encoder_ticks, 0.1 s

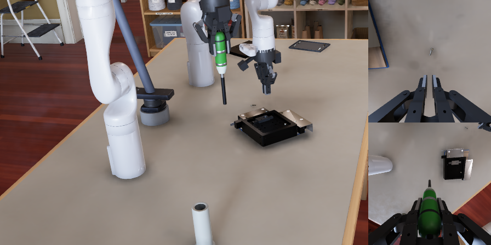R joints -15 -1 -41 101 -1 80 105, 325 -193 343, 1 0 -100, 76 65 0, 31. L joints 6 32 -29 127 33 29 79, 352 176 61, 0 0 -100, -65 76 0, 10. Camera 810 -1582 851, -36 82 -44, 93 35 -12
1877,2039,1583,3193,2042,2954,3241,31,2117,2414,1717,3488,2424,2373,2946,10

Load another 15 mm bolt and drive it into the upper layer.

1829,2009,1643,3228,2025,2944,3295,0,2117,2413,1717,3489,2424,2373,2946,10
